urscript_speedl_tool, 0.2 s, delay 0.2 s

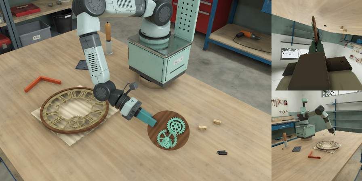R 78 671 666, 85 35 -41, 26 40 88, 8. Camera 791, 1 62 79, 100 -2 0

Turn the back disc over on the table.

speedl(in_tool([-0.005, -0.005, -0.007, 0.01, 0.01, 0.70]), a=5)
rq_move(255)
